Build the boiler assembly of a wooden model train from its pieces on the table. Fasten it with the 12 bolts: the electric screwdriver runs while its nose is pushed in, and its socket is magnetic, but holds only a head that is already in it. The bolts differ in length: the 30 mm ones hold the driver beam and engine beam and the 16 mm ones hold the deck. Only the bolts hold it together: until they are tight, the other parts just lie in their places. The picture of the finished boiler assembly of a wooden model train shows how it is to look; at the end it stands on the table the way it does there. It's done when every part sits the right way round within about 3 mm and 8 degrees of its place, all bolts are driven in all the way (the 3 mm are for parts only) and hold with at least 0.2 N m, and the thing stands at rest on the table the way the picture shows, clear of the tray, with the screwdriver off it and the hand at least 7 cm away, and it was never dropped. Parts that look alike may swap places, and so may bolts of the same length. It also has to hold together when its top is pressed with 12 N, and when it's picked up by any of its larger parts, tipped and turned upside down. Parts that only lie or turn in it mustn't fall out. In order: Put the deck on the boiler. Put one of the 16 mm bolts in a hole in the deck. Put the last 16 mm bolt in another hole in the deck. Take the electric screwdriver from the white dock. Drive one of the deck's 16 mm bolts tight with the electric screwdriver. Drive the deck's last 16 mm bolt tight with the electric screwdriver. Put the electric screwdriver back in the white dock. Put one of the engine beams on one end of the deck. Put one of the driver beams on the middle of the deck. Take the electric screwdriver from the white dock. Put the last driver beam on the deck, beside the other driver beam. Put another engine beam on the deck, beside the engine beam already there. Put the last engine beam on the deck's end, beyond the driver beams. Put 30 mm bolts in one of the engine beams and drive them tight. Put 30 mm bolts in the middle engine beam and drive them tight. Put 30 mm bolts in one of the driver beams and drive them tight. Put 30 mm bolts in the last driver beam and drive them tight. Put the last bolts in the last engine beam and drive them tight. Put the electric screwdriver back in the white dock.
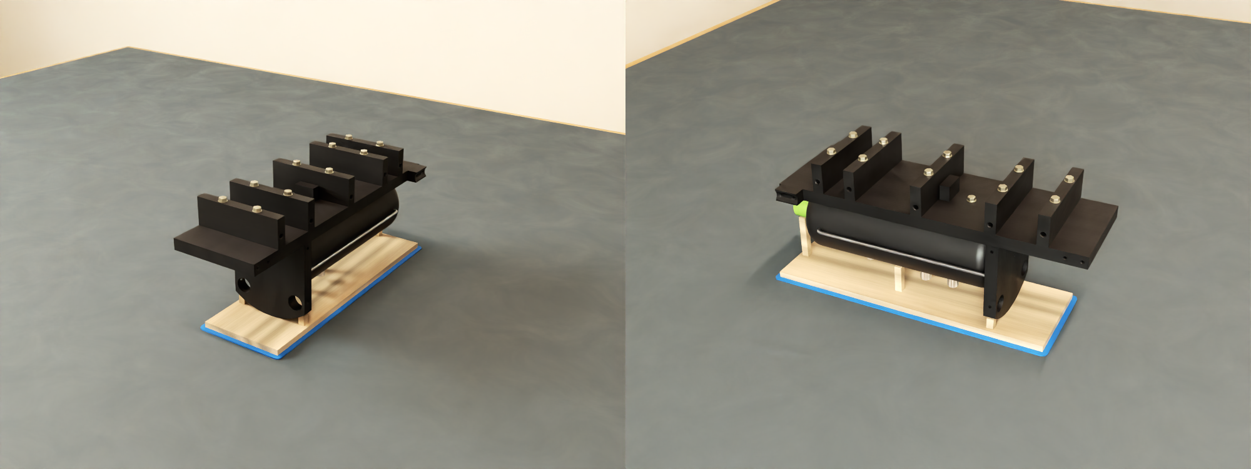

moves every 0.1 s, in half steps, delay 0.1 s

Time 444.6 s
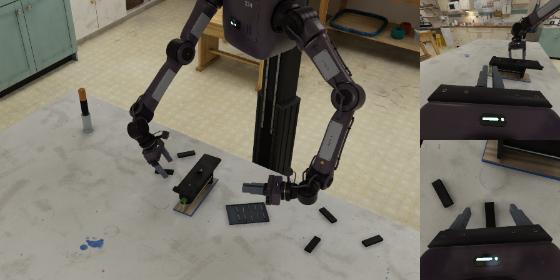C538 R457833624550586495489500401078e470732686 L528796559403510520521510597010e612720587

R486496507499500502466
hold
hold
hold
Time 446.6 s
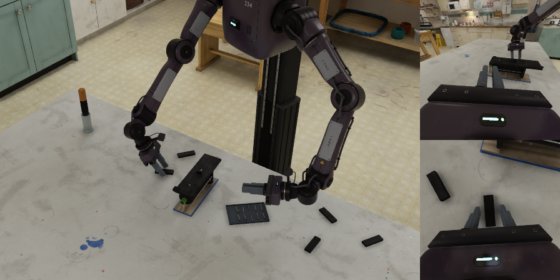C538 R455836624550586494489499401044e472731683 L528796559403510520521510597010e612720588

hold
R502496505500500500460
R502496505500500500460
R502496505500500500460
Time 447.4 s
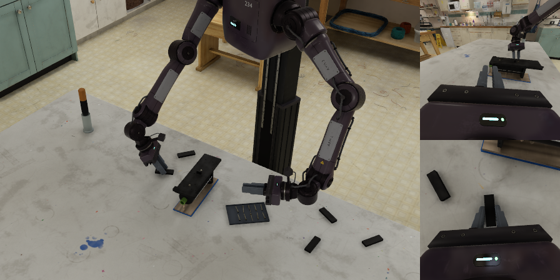C538 R455836625550587494489500401023e473732683 L528796559403510520521510597010e612720587

hold
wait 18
Re491490496
hold
Re476478494
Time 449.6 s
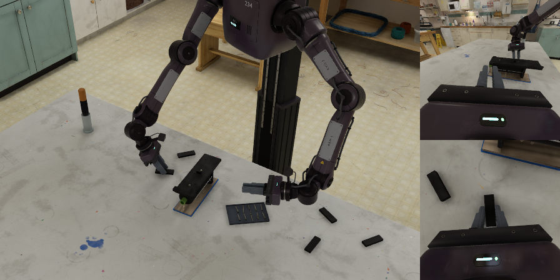C538 R455836625550587494489500401023e472731683 L528796559403510520521510597010e612720588

Re473474492
R499494502
R496490498499506502500e487500510
R502484501500508500500e485506520
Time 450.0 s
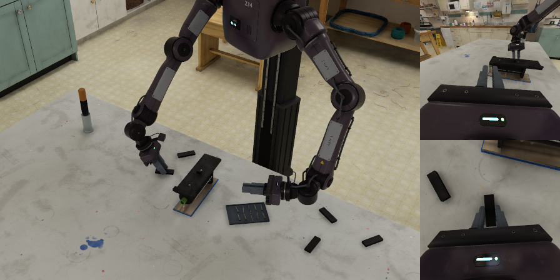C538 R454836624549587494488499401023e467728683 L528796559403510520521510597010e612720588

R505478509499508497500e493514521
R506480507498520499500e513536530
R505488502500542500500e536558547
R508494501499556497500
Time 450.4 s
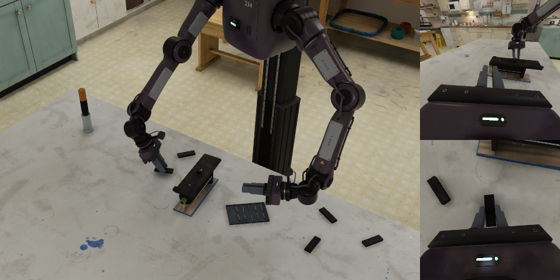C538 R455833624548587487475500403023e471736690 L528796559403510520521510597010e612720588

R504496500499564497500
R501498498498566499500
R502498496500566500500
R499498497500566500500
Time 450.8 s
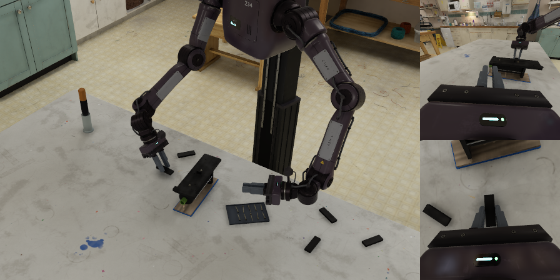C538 R455833623537587466433500426023e487749701 L528796559403510520521510597010e612720588

R496498498499566502500e569528541
R496498500499566502500
R497498501500566500500e555516544
R497498501498566499500
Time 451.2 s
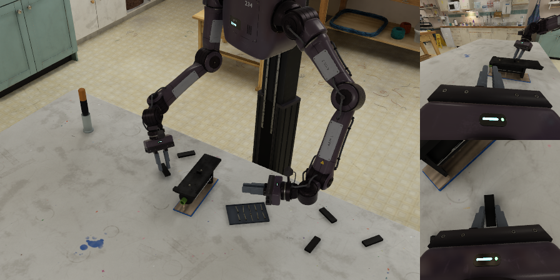C538 R455832622516587453405500468023e502754711 L528796559403510520521510597010e611721588

R497500503499566502500e547508536
R497500503499566502500e537504534
R496498505499564502500
R495498507500564500500e521500516
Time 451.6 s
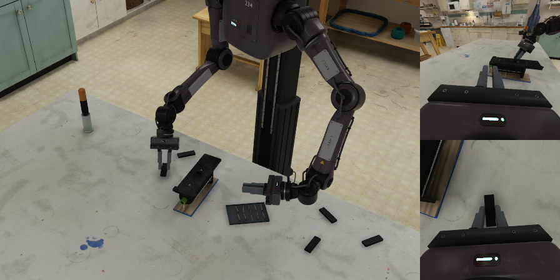C538 R454832622491586450402500518023e512755718 L528796559403510520521510597010e611721588

R497498507500566500500e507502510
R497498507502564501500e500500500
R499500508502560501500e491500490
R499502508499550502500e490498483
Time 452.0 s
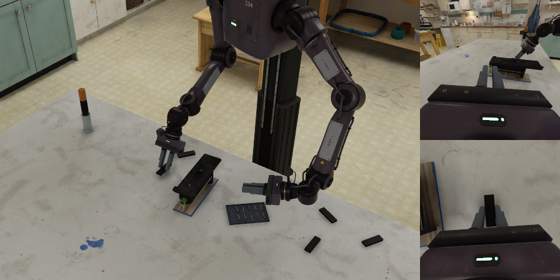C538 R453832623469587461422500562023e513755718 L528796559403510520521510597010e611721587

R499508508499534502500e490498483
R500512504500518500500
R498516504e485500489
R501516503500502500500
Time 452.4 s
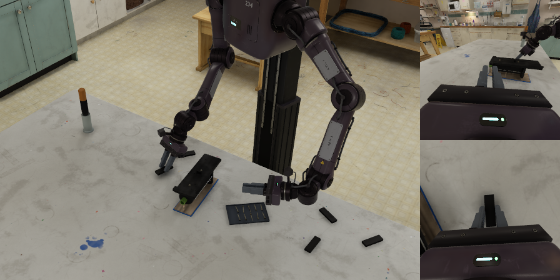C538 R453834624460586469437500578023e511754716 L528796559403510520521510597010e611720587

hold
hold
hold
hold
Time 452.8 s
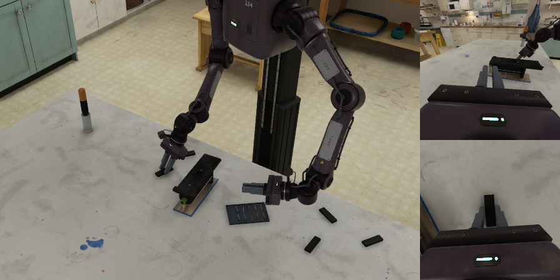C538 R453836624460586469438499578023e510754716 L528796559403510520521510597010e611720588

hold
hold
R499498502500500500537
hold
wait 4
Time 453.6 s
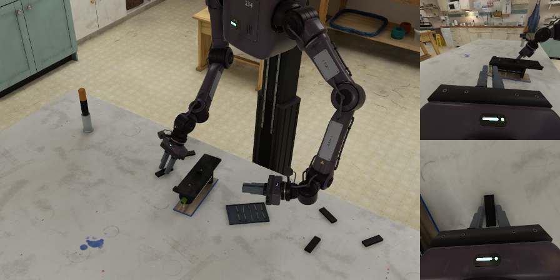C538 R453836624460586469438499578043e510754716 L528796559403510520521510597010e611720588

hold
hold
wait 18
R501494503
R499480502500498500500
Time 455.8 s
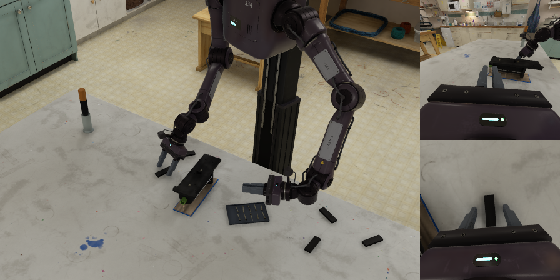C538 R453835624460586469438499578060e510754716 L528796559403510520521510597010e611720588

R499466502501488498500
R501460503503468493500
R501460503504452491505
R499468502502440490500
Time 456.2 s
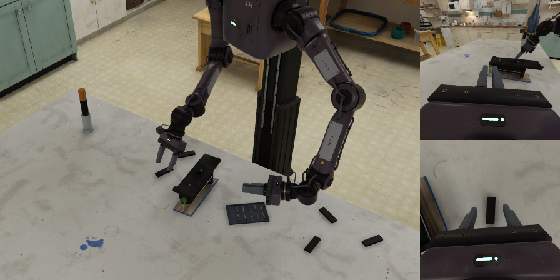C538 R453827624471588463422501563060e509755721 L528796559403510520521510597010e611720588

R499478502500434491514
R501488503495430491500
R504496502491428491509
R504498502485428494500
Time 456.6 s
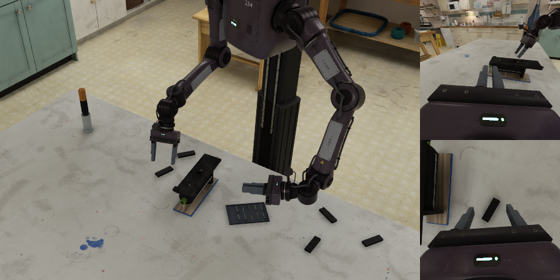C538 R453825624498588453401507515083e506755719 L528796559403510520521510597010e611721588

R504500502483430495506
R504506502477432497500
R503512503473434497500
R502522505473442497500
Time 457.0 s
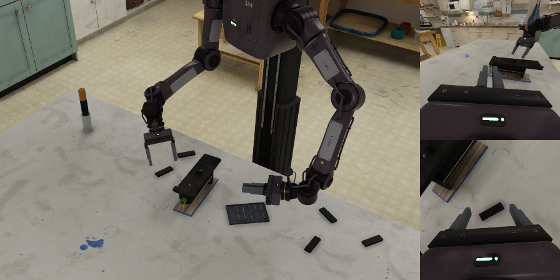C538 R454826624527580446407506463089e491753712 L528796559403510520521510597010e611720588

R503528503476452496500
R503526503481466498500
R500516504487478499504
R500508504494490499500
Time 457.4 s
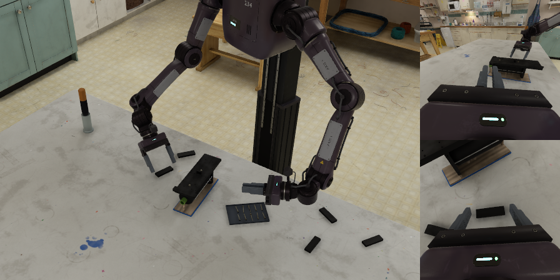C538 R454832624543571445421500438089e474745706 L528796559403510520521510597010e611720588

hold
hold
R503498503500500500500
R501498503500500500497
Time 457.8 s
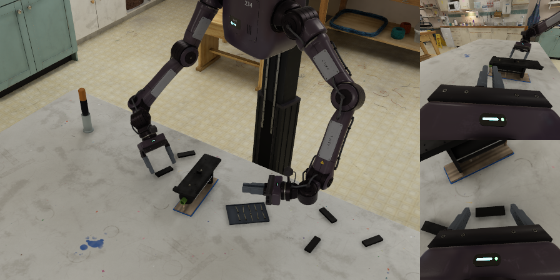C538 R454832624544571445422500438093e473744705 L528796559403510520521510597010e611721588

hold
hold
R501498503500500500507
hold
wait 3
